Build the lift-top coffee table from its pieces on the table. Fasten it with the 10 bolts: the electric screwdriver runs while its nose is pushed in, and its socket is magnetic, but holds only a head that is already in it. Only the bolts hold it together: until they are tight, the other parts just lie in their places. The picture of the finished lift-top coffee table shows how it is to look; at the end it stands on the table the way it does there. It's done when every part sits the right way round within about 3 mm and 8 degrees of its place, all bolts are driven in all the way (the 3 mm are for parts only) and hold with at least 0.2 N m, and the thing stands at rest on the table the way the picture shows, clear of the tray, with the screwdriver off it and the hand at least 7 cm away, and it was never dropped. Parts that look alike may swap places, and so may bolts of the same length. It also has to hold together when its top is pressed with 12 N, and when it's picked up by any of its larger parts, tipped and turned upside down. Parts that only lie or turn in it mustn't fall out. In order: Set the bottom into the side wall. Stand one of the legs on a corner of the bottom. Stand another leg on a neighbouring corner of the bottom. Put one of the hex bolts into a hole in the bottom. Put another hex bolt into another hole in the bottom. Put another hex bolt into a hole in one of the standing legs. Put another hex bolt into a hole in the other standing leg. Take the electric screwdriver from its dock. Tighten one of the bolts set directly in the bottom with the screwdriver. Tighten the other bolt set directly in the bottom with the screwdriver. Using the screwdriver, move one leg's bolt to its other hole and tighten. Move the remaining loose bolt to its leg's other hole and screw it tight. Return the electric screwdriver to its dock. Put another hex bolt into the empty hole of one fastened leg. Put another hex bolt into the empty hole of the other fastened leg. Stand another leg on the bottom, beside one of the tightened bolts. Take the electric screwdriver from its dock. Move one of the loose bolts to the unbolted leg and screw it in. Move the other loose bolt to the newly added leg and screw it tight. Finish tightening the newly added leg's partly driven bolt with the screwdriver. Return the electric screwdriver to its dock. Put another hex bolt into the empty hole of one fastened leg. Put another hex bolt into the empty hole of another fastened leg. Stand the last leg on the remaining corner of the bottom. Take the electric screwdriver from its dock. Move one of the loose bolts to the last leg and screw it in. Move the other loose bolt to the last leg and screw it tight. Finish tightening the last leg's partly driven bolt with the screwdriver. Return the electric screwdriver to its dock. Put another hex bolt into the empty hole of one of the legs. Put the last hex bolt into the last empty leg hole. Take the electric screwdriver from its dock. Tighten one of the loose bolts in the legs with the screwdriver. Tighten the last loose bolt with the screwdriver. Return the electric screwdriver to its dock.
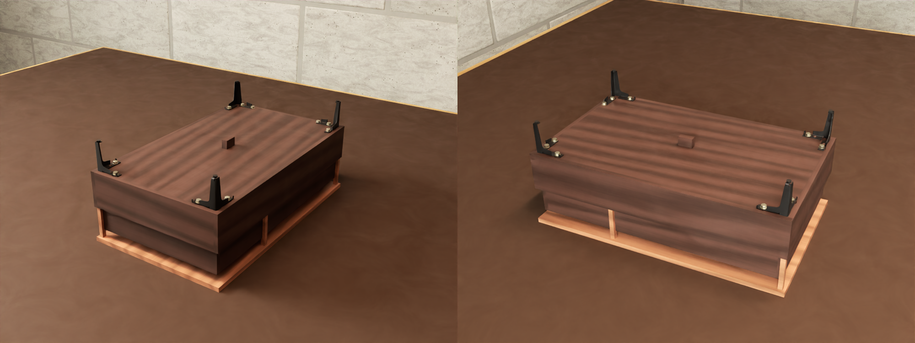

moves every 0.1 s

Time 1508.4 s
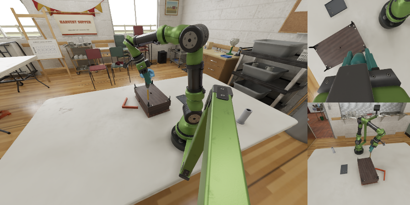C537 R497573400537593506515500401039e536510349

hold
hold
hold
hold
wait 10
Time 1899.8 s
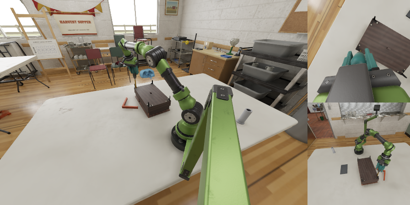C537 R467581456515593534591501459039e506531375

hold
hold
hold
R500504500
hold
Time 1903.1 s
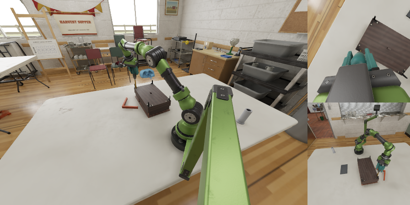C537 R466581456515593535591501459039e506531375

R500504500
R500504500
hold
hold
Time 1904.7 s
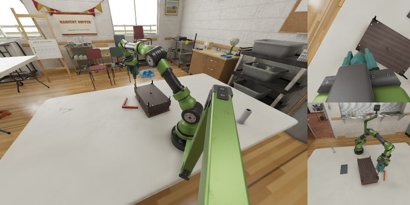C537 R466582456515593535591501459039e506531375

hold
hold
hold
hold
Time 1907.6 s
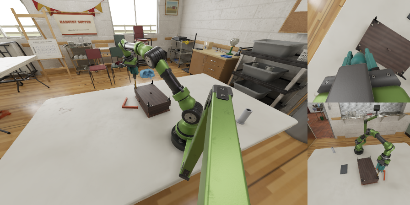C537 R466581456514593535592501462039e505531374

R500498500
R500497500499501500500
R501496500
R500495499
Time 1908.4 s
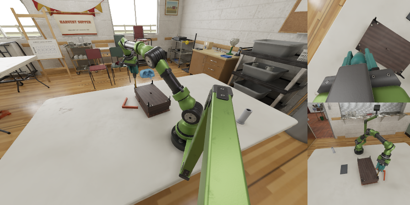C537 R466580456514593534593500462039e505531375

hold
hold
R500499500
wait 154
R500493500
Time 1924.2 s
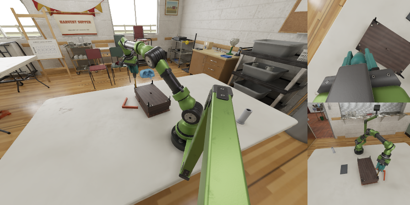C537 R466579456514593534593500462039e505531375

R499483499
R508477500501502500500
R521477501503504499500
R535479502505506498500
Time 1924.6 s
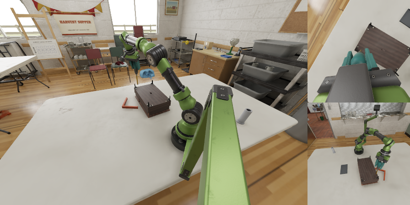C537 R470571456515592536591501460039e507529374

R545482501507507498500
R550484500507508498500
R551485499507509498500
R552486498507510498500
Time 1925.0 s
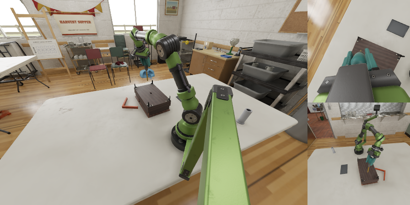C537 R494563456523587544585503448039e517519365

R553487497506510498500
R554488496505510498500
R554489495505510499500
R552490493505510499500
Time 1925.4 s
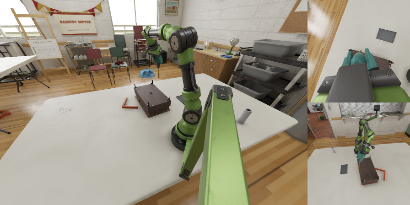C537 R517559454531583547577507436039e530513358

R551492491504510499500
R551493488504510499500
R552494487503510499500
R552495486502510500500
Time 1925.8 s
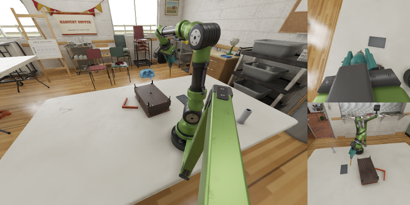C537 R539556449539580546567510426039e545509351

R553495486502510500500
R552496486502510500500
R550497484502510500500
R550498482501510501500
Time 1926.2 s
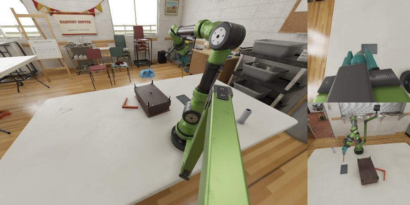C537 R559555443545578543557512418039e560509346

R550498482501510501500
R550499481500510501500
R549499480500510501500
R548500478499509502500e521507483
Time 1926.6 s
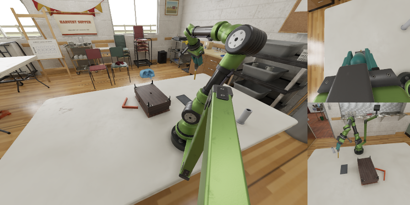C537 R583555433549579536542514410039e571512338

R548502477499509502500
R547505476499509502500
R546506475498508502500
R545506473498508502500e513508482
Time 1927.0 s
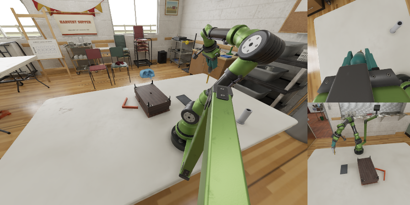C537 R604557423550582528530513406039e577515330

R544506471498508503500
R543506470498507503500
R542506469497507503500
R542507469497507503500e507507486
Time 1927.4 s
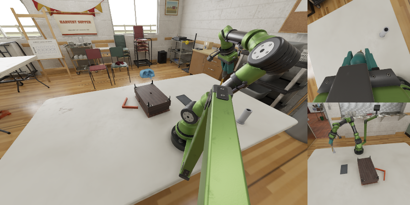C537 R622560409549585519519511403039e581518323

R542509469497506504500
R541510469497505504500
R540512468496505504500
R539513467496505503500e508508491
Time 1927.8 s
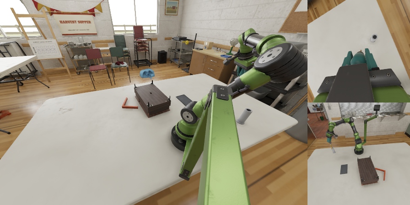C537 R640565395545589511511507401039e584521318

R537515467497504504500
R535516468497504504500
R533516469496503504500
R528514473497502503500
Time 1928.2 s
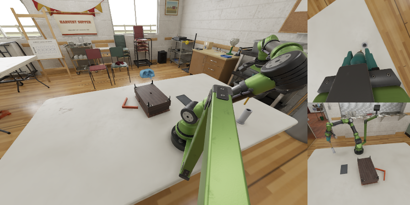C537 R655572381539592505506503400039e588525315

R521511479498502502500
R513506488498501501500
R505502496
R501500499500500500500
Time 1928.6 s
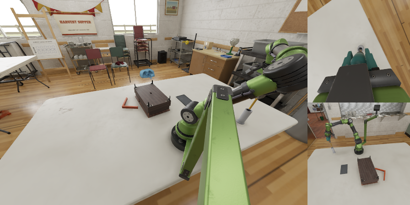C537 R659575377538593502505501400039e590527315

R500499500
hold
hold
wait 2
R500501500
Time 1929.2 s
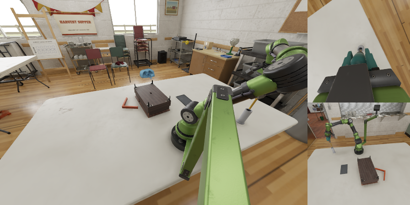C537 R659575377538593503504501400039e590527314

R502508501
R504516502
R503522502
R501525500
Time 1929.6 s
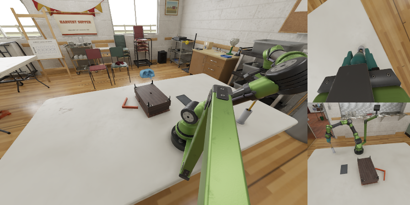C537 R661583378538593502504501400039e593528314

R500526499
R500526500
R500526500
R499525500
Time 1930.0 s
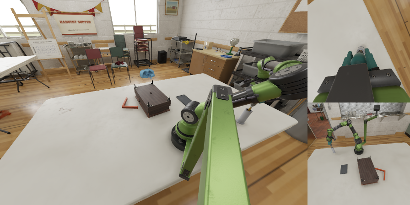C537 R661594377538592502504501400039e595531313

R499525500
R500523500
R500518500
R499513500
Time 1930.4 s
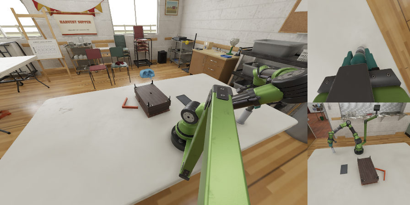C537 R661604377538592503504501400039e598534312

R500506500
R500502500500500500531
hold
hold
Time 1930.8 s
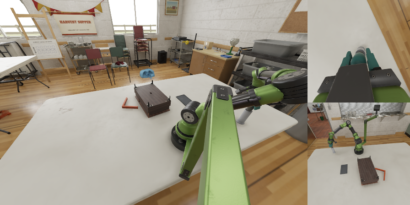C537 R661605378538592503504501400044e599535312

hold
hold
hold
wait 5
Re477467527
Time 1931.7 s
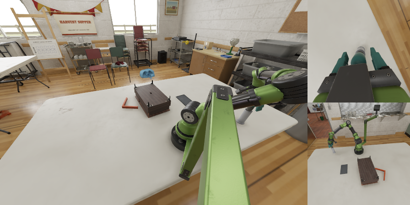C537 R661605377538592503504501400070e599535312

hold
hold
hold
R497493500
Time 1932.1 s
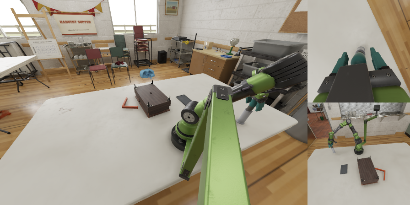C537 R661605377538592503504501400070e593527319

R492483499
R489474499
R489470499
R488467499
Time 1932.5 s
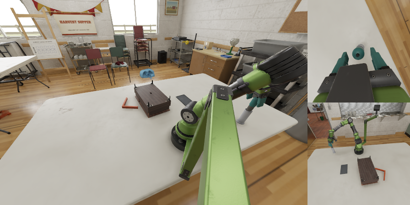C537 R657596377538592503504501400070e586522318

R487463499e480490499
R491465499
R496472500
R499482500
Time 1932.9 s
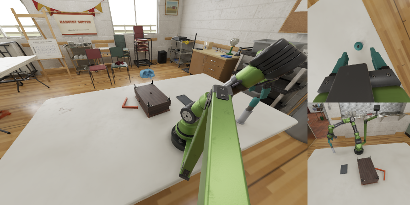C537 R653581377538592503504501400070e579519318

R500492500
hold
hold
hold
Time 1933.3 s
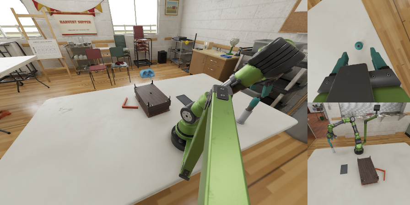C537 R653578377538592503504501400070e578519319

hold
hold
hold
hold
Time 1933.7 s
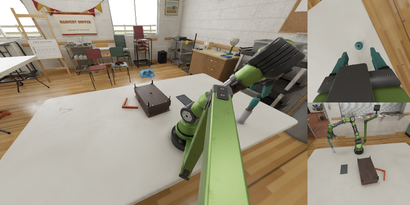C537 R653578377538592503504501400070e578519319

hold
hold
hold
hold
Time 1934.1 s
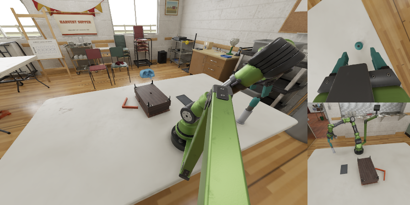C537 R653579377538592503504501400070e578519319

done
